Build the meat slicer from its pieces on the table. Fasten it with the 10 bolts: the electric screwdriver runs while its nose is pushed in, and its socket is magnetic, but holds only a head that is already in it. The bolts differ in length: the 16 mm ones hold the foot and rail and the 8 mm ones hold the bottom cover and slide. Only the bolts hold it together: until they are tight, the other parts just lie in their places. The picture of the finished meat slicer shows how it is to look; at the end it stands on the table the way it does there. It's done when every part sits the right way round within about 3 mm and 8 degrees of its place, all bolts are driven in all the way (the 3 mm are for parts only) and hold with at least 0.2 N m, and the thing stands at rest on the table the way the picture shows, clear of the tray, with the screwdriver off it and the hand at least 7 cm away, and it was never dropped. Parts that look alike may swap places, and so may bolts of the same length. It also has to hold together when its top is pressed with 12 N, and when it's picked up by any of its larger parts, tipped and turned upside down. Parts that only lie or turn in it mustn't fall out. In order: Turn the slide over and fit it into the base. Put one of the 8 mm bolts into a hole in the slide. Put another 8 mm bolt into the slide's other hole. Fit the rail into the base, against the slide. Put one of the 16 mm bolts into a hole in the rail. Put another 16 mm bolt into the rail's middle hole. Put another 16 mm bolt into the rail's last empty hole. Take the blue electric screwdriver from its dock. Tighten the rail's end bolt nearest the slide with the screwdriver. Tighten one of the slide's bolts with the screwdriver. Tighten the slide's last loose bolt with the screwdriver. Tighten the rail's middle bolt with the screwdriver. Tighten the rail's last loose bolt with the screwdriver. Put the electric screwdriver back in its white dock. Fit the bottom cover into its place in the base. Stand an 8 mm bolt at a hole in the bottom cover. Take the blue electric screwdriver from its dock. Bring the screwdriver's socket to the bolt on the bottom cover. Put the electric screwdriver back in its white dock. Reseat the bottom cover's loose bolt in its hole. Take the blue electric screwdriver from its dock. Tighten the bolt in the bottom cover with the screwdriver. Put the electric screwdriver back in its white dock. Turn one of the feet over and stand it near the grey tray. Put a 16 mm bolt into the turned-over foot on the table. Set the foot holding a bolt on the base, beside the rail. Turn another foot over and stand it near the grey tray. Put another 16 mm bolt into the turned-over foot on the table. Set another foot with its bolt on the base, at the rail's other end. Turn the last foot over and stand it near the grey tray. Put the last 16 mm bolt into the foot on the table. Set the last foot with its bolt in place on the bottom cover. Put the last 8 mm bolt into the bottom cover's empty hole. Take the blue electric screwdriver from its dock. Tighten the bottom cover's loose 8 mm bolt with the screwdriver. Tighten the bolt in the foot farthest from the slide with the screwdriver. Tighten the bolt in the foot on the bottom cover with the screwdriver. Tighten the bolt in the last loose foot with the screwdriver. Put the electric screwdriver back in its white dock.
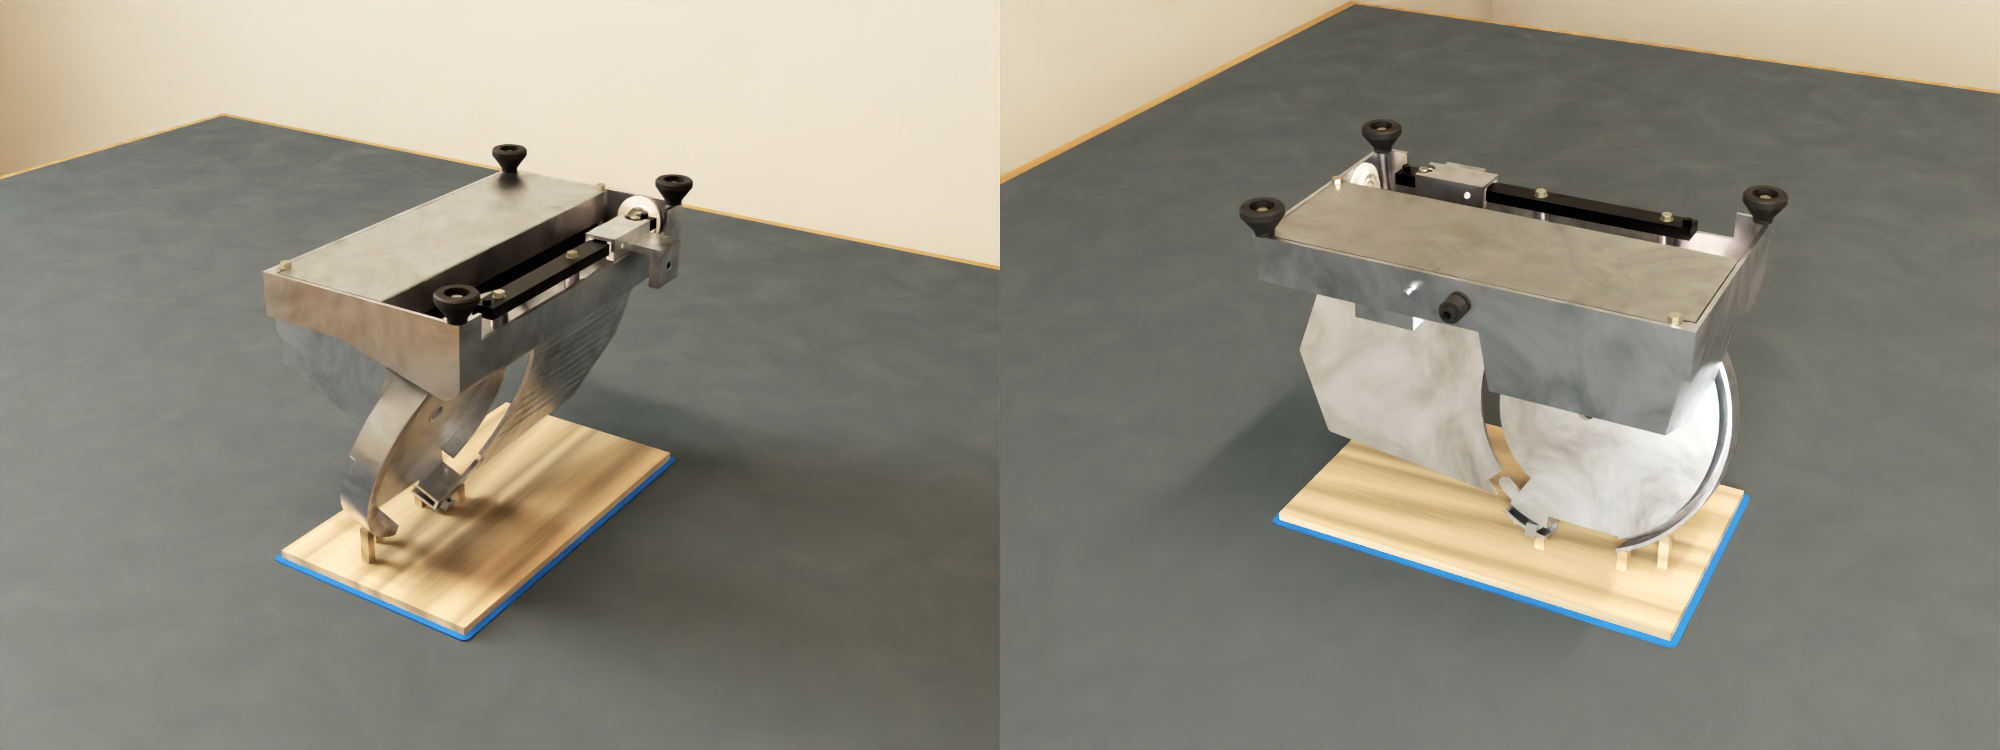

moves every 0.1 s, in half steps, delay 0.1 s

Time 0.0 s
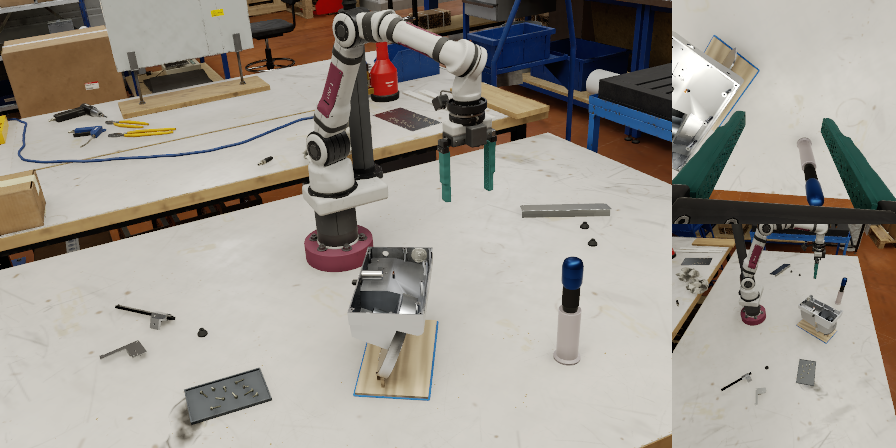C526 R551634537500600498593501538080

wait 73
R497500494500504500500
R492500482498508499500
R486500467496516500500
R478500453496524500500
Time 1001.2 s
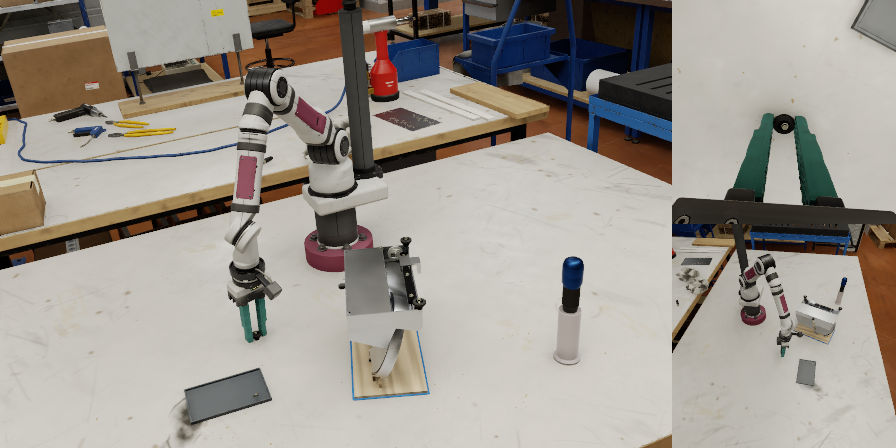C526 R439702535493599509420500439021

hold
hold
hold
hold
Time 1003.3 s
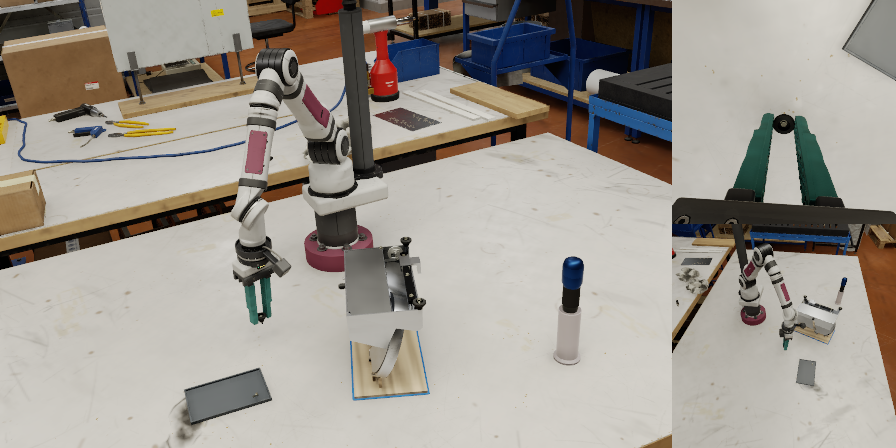C526 R446686531491599508427498432021

R557426475497476501500
R561426477496476500500
R561426481496476500500
R562426486496476500500
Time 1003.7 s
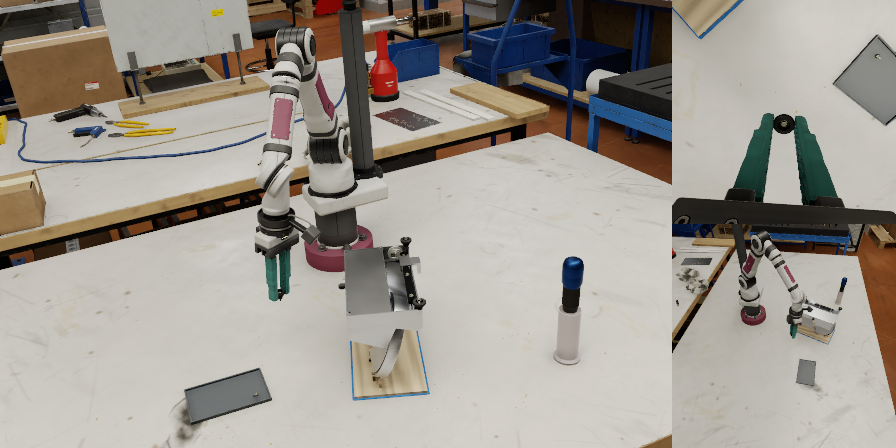C526 R458670526488599502440495420021

R567426491496476500500
R571432500498476499500
R572438510499474497500
R572446524502474496500
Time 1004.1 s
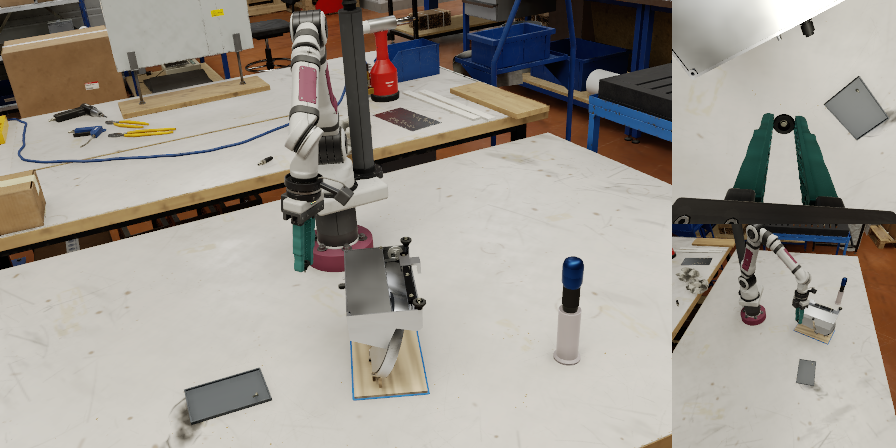C526 R471656526487599498454492412021

R573456538506474497500
R564474545510476499500
R553494545513480498500
R537510536511486497500
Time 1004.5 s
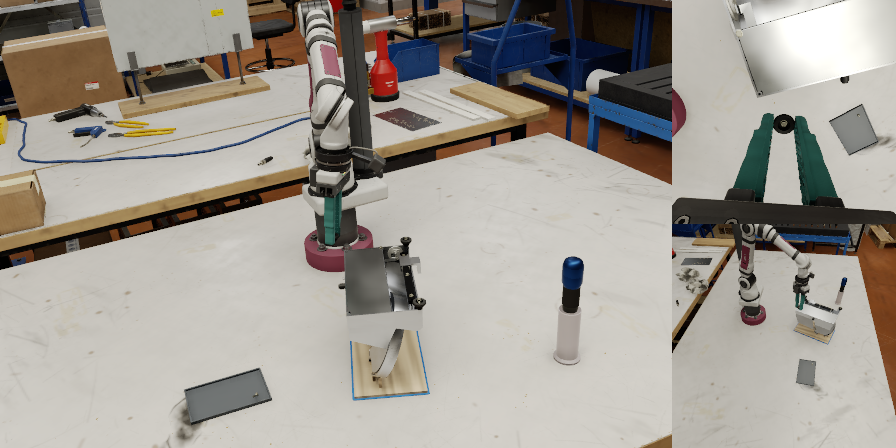C526 R486648535488599500472497404021

R520520525508492498500
R510522515
R503520506
R499512502
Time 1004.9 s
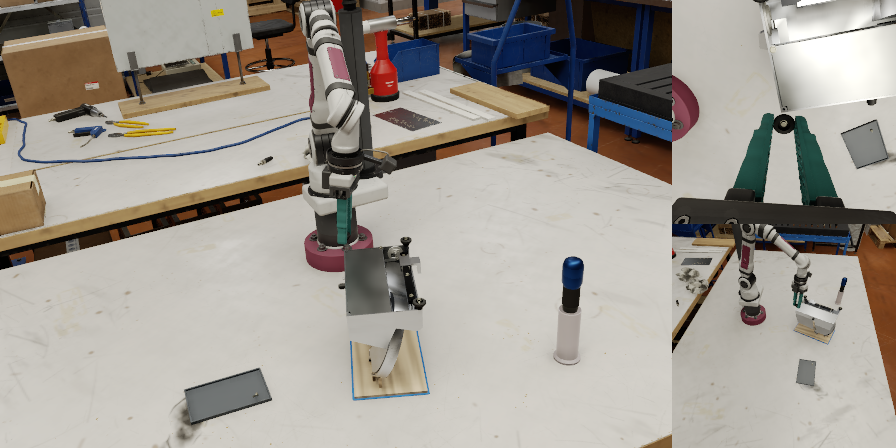C526 R489653539489599504476501403021

R500504500
hold
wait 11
R500502500
hold
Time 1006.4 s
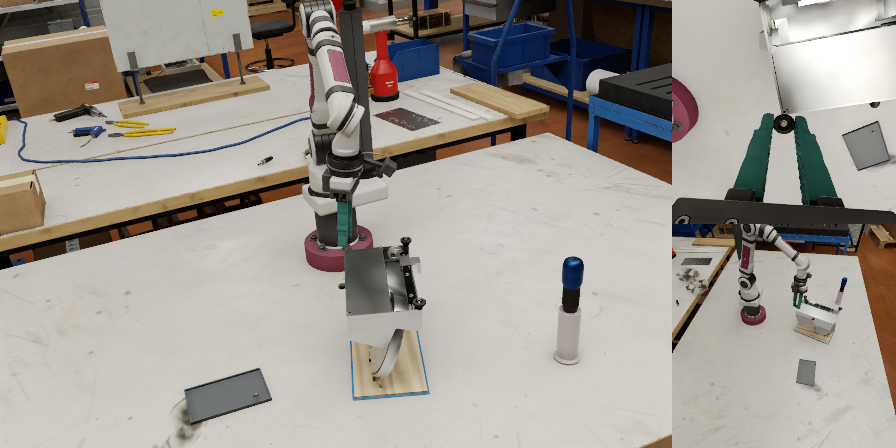C526 R489653539489599503475501403021

R498504499
R498508499501500503500
R499510502
R500510500
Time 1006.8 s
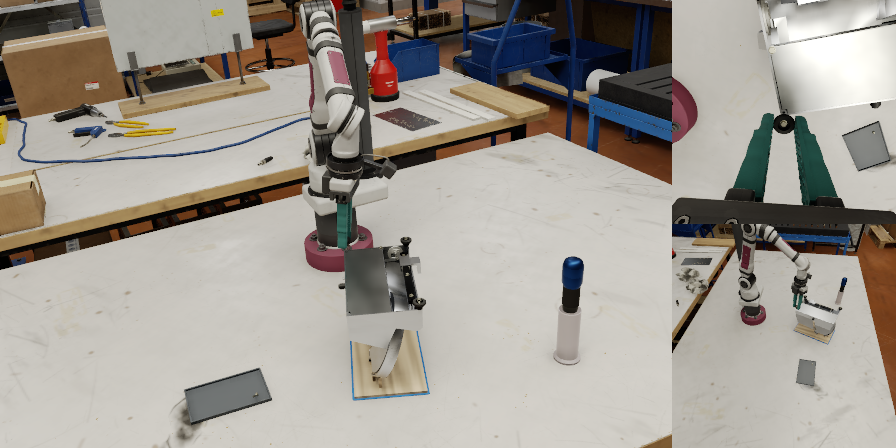C526 R489654539488599504475501403021

R500508500
R500506500
R500506500
R500506500
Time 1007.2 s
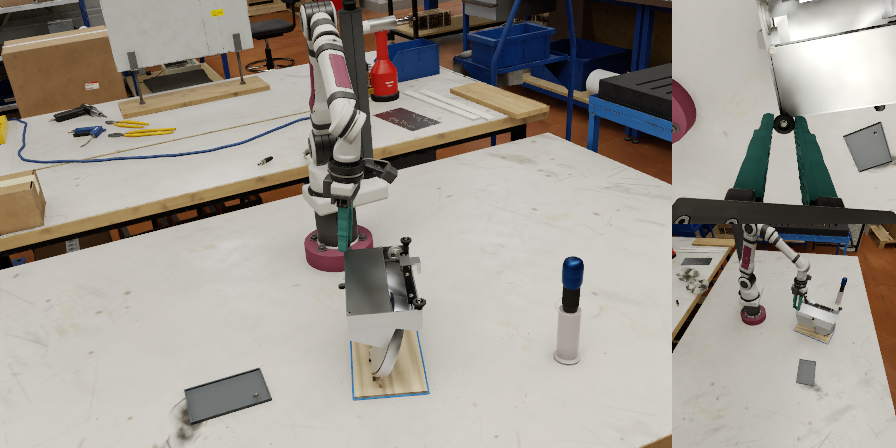C526 R489656539488599504475501403021

R500506500
R500504500
R500504500
hold
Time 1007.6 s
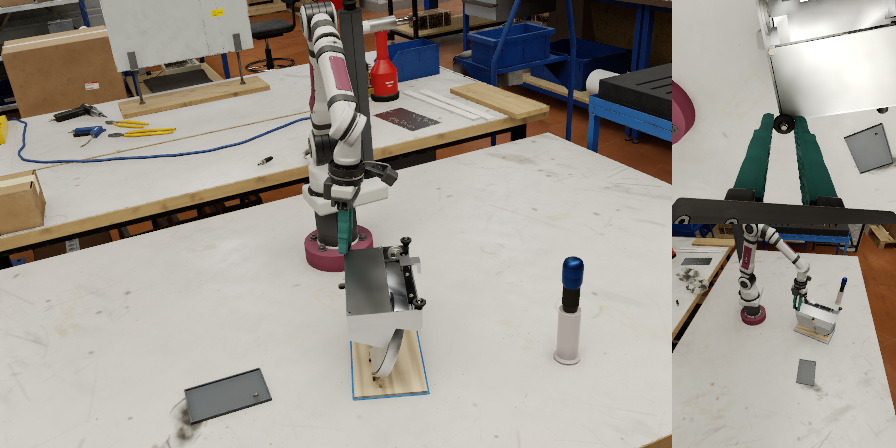C526 R489657539488599504475501403021

hold
hold
hold
hold
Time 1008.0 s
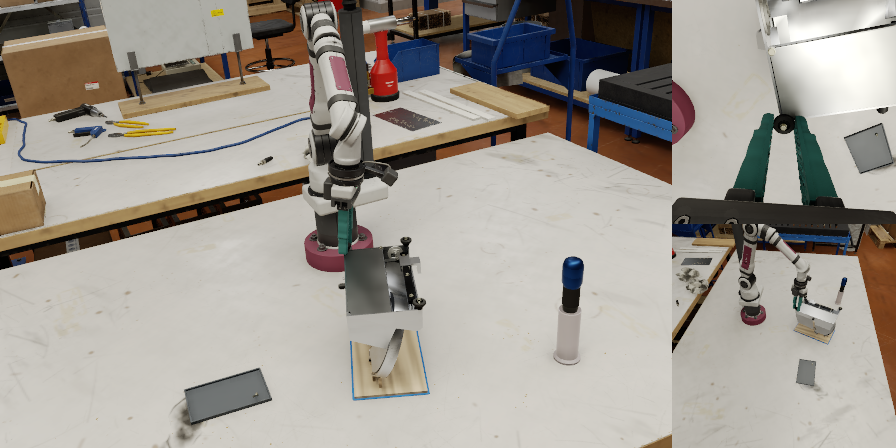C526 R489657539488599504475501403021

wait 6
R500504500500500500515
R500504500500500500508
hold
hold
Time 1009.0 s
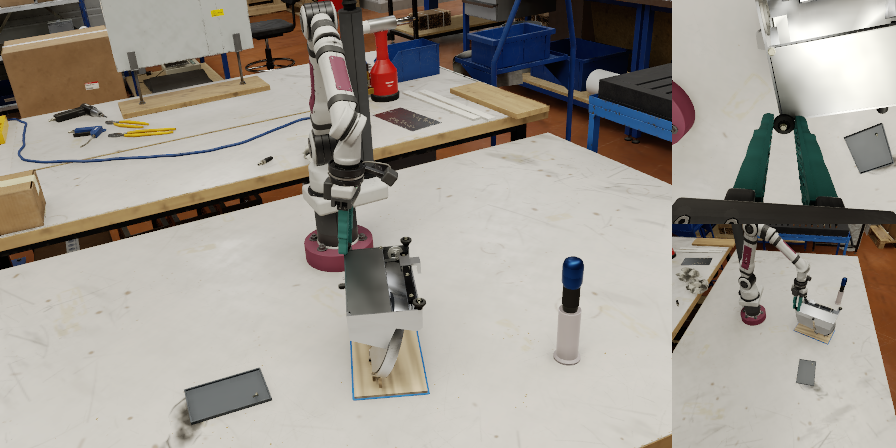C526 R489657539488599504475501403021

hold
hold
hold
hold
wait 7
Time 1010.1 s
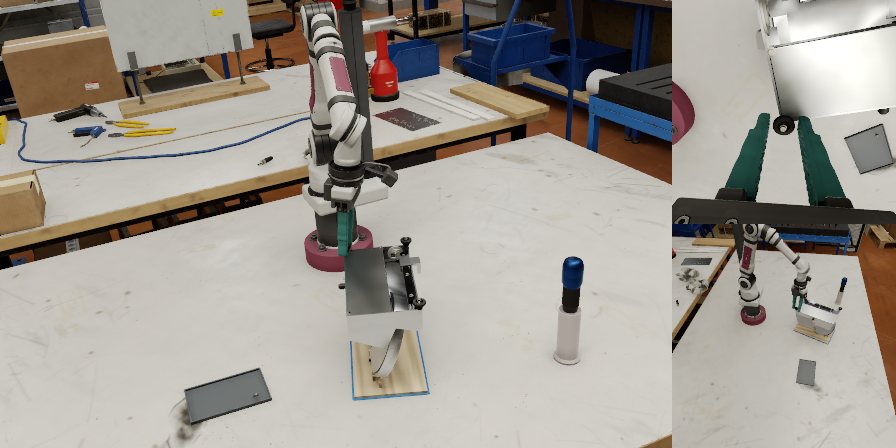C526 R489658539488599504475501403029

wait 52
R500496500
R500492500500500500509
R503486499
R504480497
R502472496500498500500
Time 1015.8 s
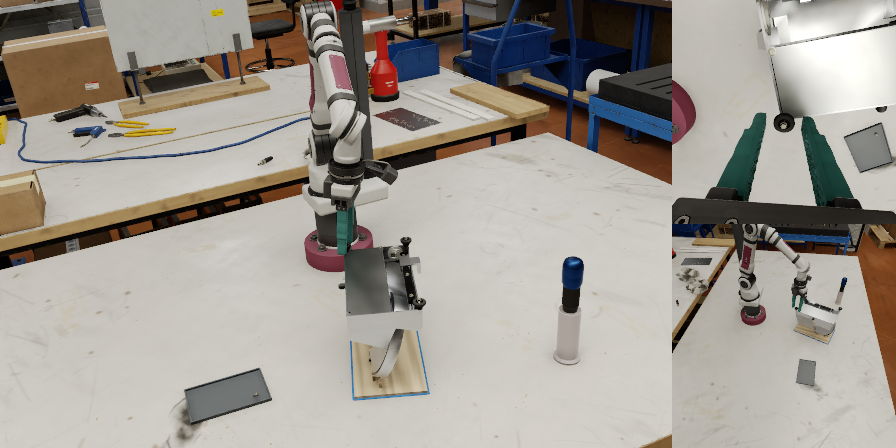C526 R489655539488599504475501403038

R500466491
R494468474501494498500
R488476455502488496500
R480488437503482495500
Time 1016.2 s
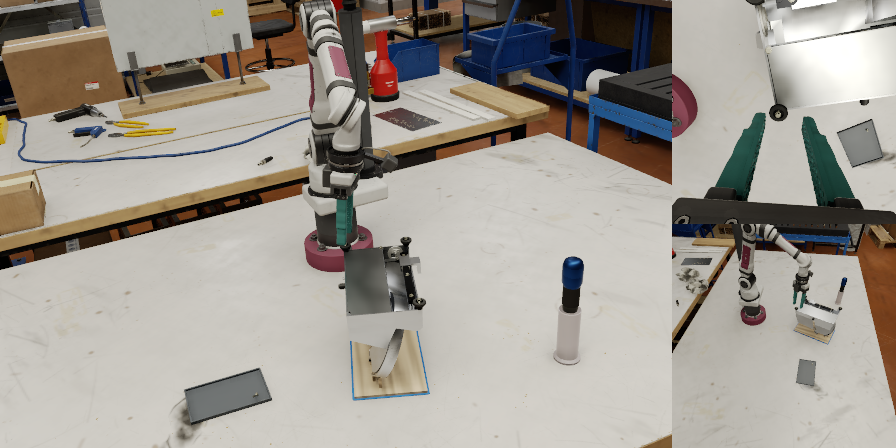C526 R489649536488599504478501403038

R471500420502478492500
R464510412499476493500
R459516409498476495488
R454522410497476494500
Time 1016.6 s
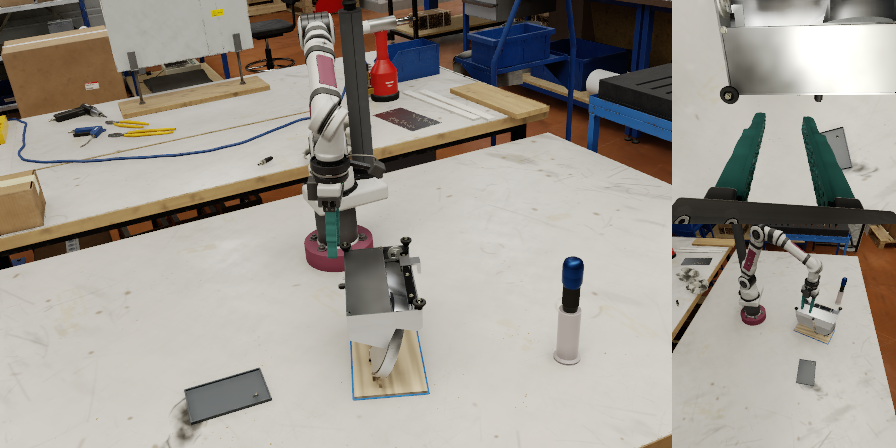C526 R482649517493600505495504400038

R449526415495474493500
R442532422495474493500
R436538430496474495500
R432548437496474495500
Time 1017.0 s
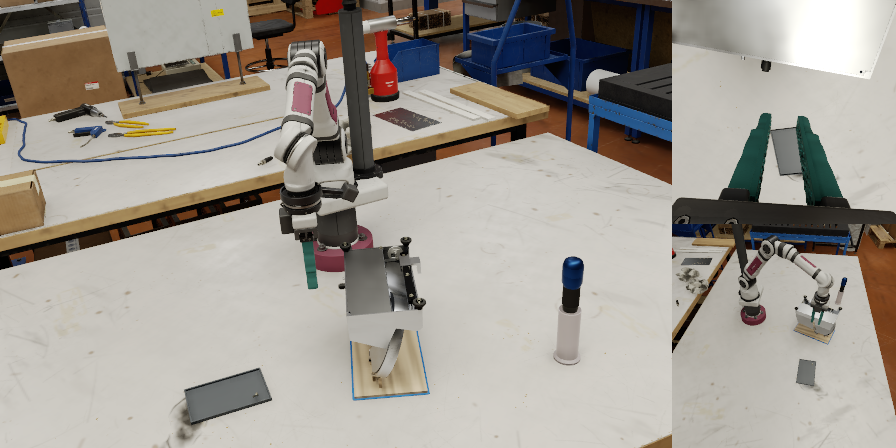C526 R473654501498600503512504401026

R432556449497474494500
R433564461498476492500
R434570470498476492500
R436576483499476493500
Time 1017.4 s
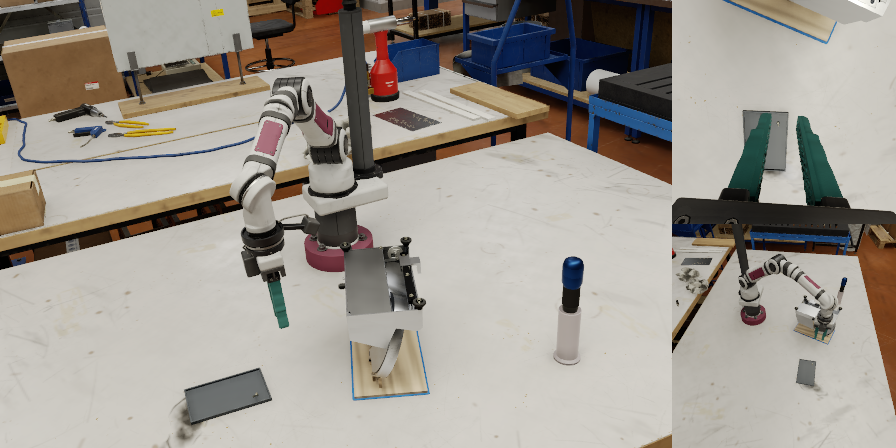C526 R458666490504600503530502405026

R440580492501480494500
R453582499501484494500
R467580502500486496500
R480570503499490497500
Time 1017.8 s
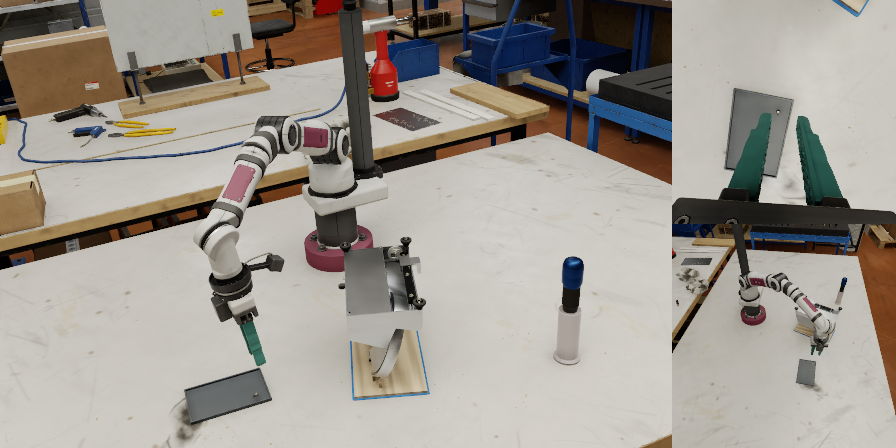C526 R445685488510599506546501411026

R490556501
R496540500
R497526501500500500500
R500512500
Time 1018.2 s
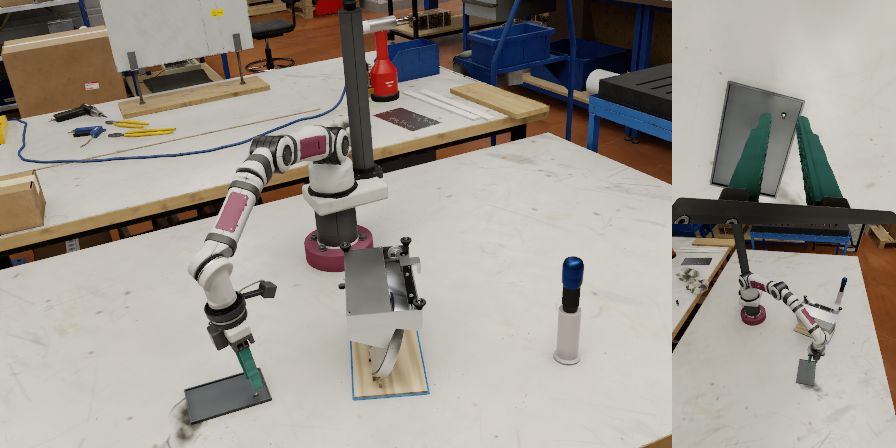C526 R444695488511599507549501413026

hold
hold
R500500500
hold
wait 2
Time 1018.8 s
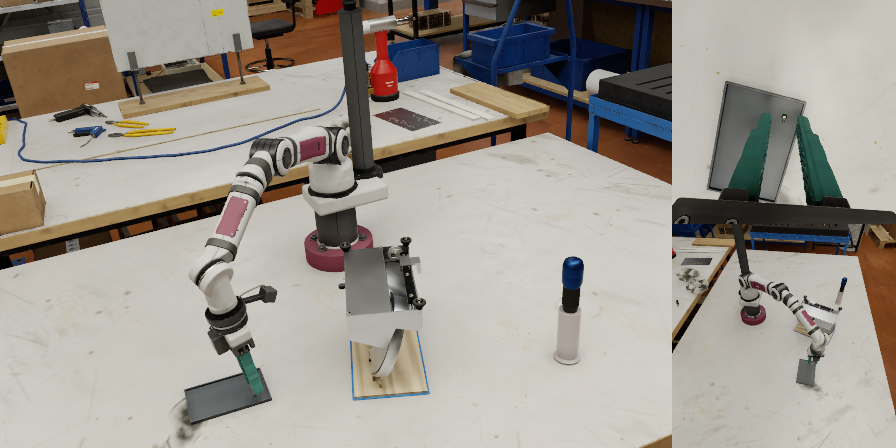C526 R444697488511599507549501413026

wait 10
R502502501
R504504502500500500484
R504508502
R505512503
R505516503
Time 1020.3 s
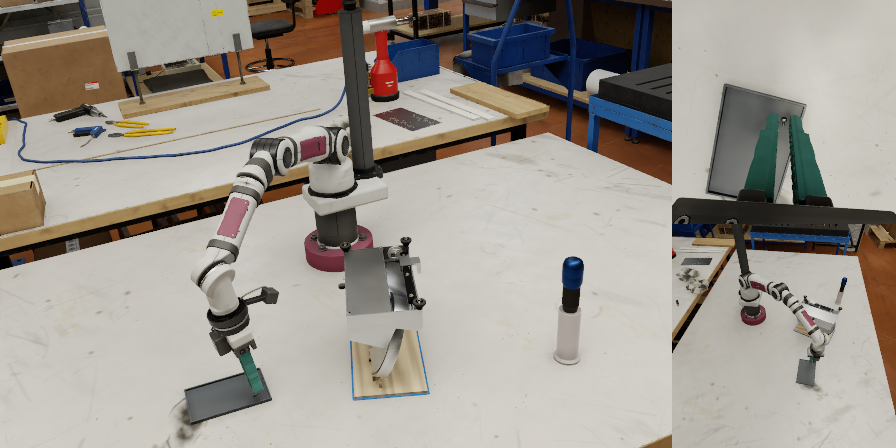C526 R444698488511599507549501413010

R505516503
R504516502
R500512500
R500508500
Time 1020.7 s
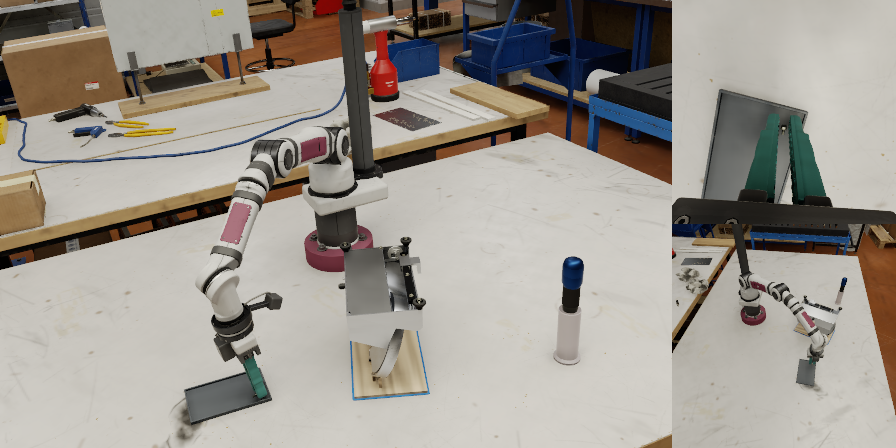C526 R445702489511599507549501413010

R500504500
hold
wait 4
R500502500500500500490
hold
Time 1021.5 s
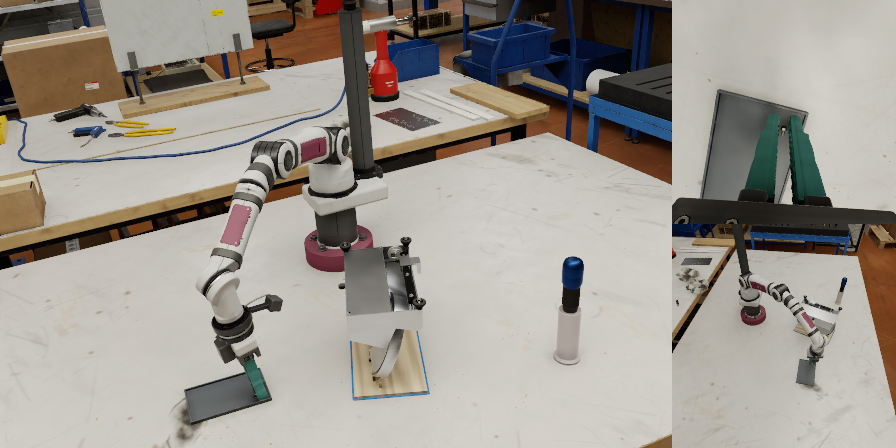C526 R445702489511599507549500413007

hold
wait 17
R500498500
R500494500
R502484501501500498500
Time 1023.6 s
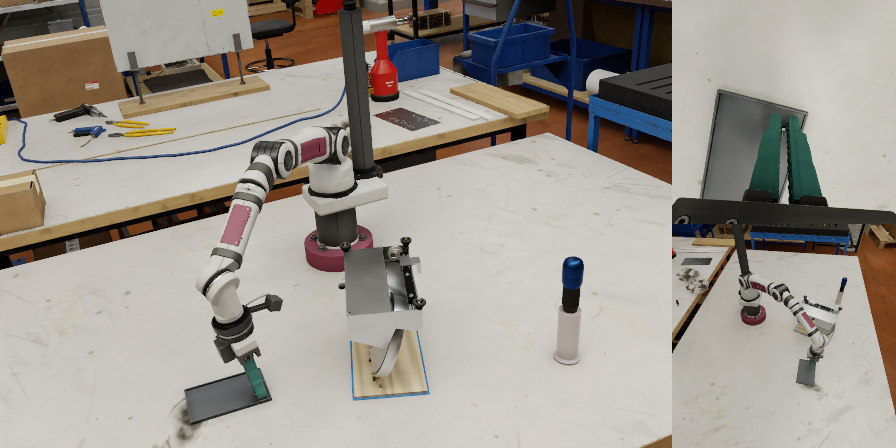C526 R445702489511599507549501413006

R505474503500502496500
R516466504500504491500
R527462506503508486500
R543458505503512479500
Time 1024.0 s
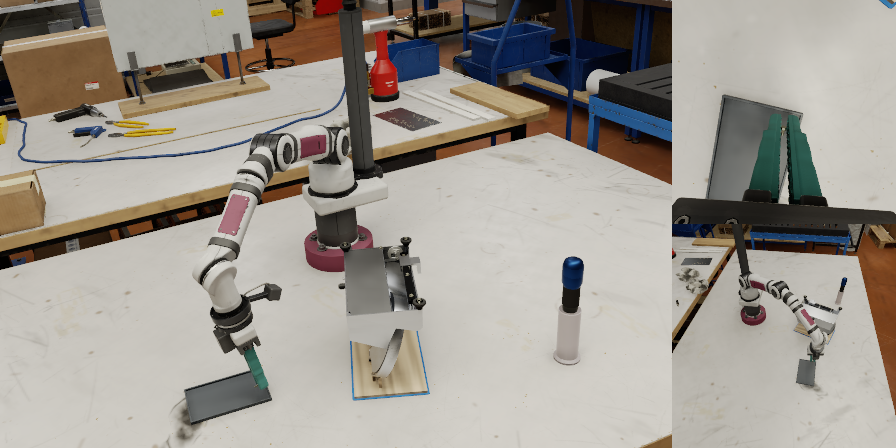C526 R448695490517598507546498411006

R555456503502516471500
R560446499502516467500
R561434493500516463500
R560424487497516464500
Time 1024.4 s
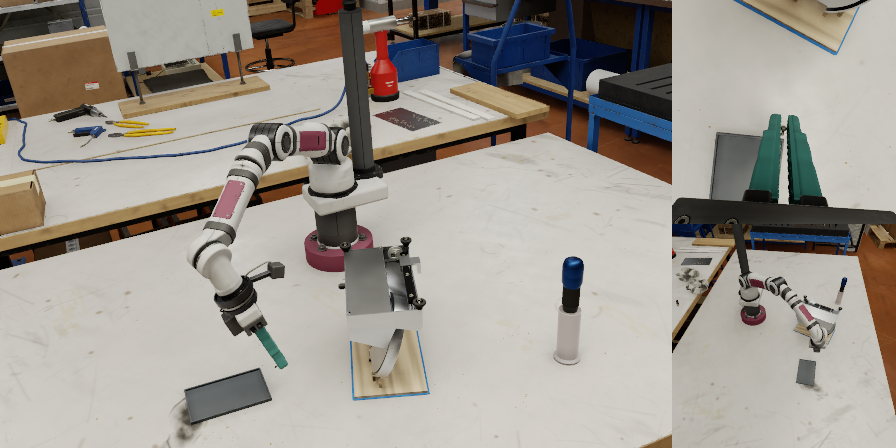C526 R459685490536593505535492407006

R559416485495516463500
R556414485495516463500
R554412484495514463500
R551414487495512463500
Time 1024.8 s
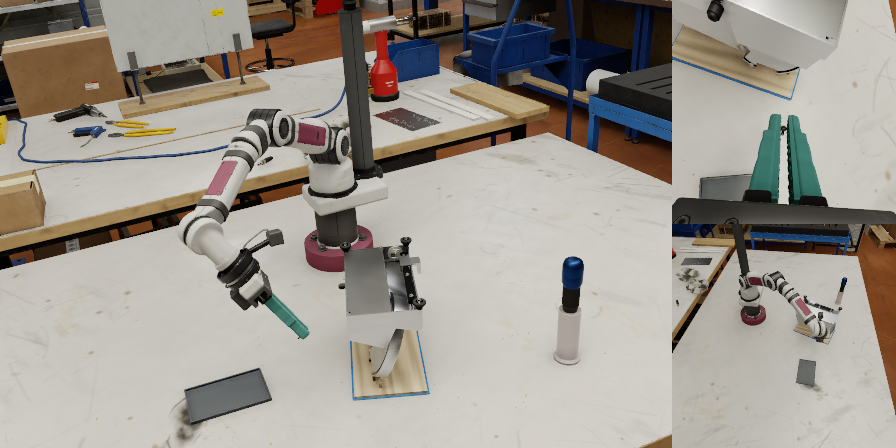C526 R474665486561579495518480404006

R547418489496510461500
R543424492499510461500
R541434495501510462500
R538448498503510461500
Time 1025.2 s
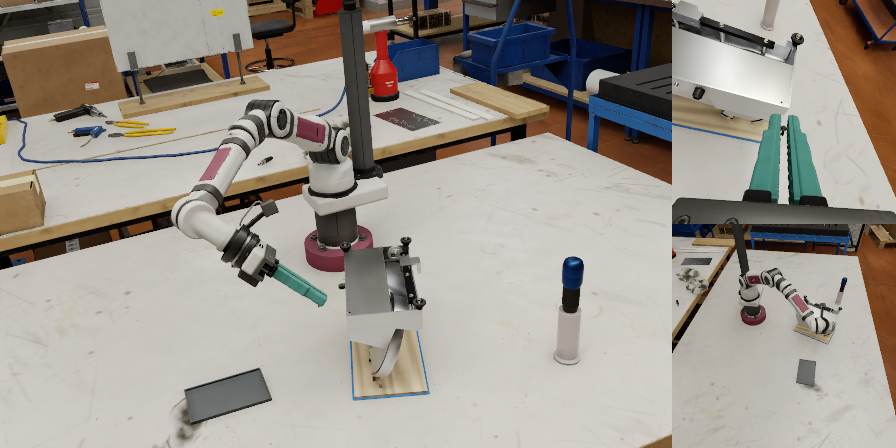C526 R483651485577563490506477403006

R531460501508508461500
R526472503510508462500
R521484503511508463500
R518498501513508464500
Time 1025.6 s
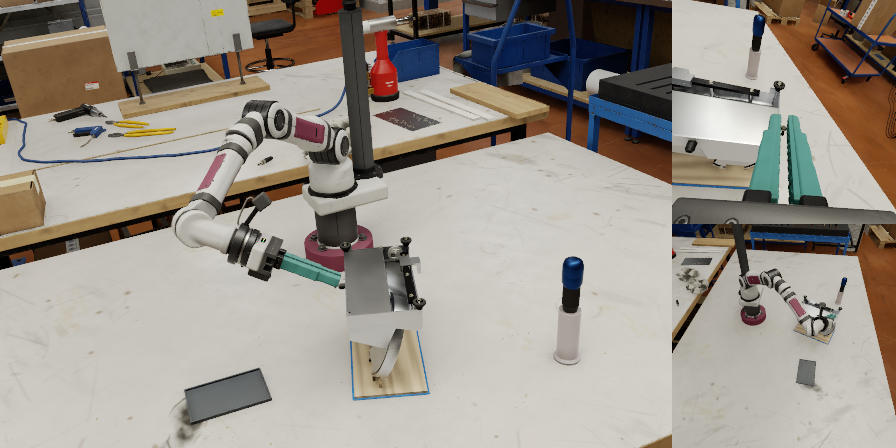C526 R490643485592537487492484402006

R513510501516508468500
R510522499513508473500
R505532498511506476500
R503536499509504484500
